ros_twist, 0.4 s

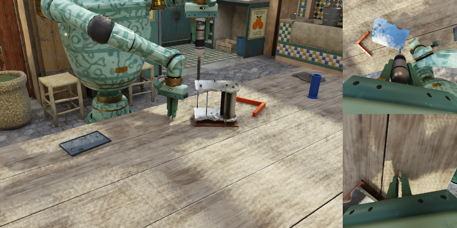R 441 68 22, 3 -8 -100, -92 -40 0, 9. L 471 171 315, 1 0 -100, -50 -87 0, 35. Base. Camera 1385 -598 553, -74 52 -42, 57 82 0

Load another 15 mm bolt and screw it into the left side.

right_twist: {linear: {x: 0.000, y: 0.000, z: 0.000}, angular: {x: 0.00, y: 0.00, z: 0.00}}
right_gripper: {position: 0.010}
left_twist: {linear: {x: 0.000, y: 0.001, z: -0.010}, angular: {x: 0.00, y: 0.00, z: 0.00}}
left_gripper: {position: 0.000}
cmd_vel: {linear: {x: 0.000, y: 0.000}, angular: {z: 0.000}}
